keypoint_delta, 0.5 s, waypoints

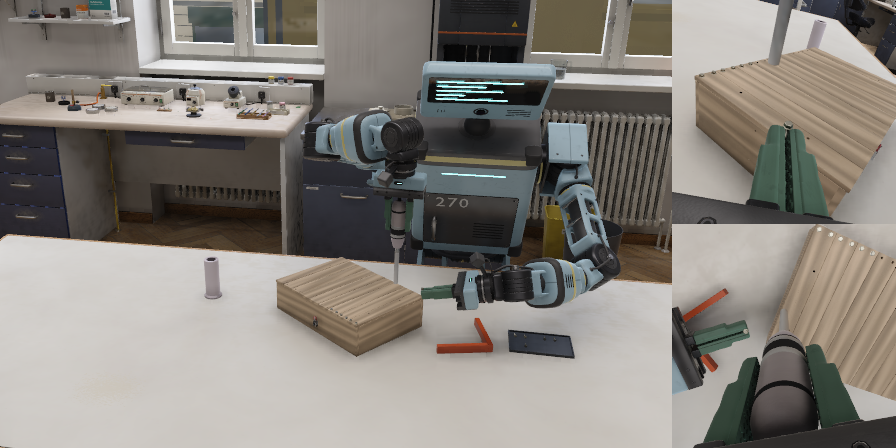R 145 582 1482, 0 100 1, -97 0 25, 33. L 219 756 1484, -94 23 24, 24 0 97, 2. Base. Camera 1643, 0 37 93, 100 -1 0

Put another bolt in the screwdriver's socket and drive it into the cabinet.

R586480501468501508532501491 L525502491497483499499482508
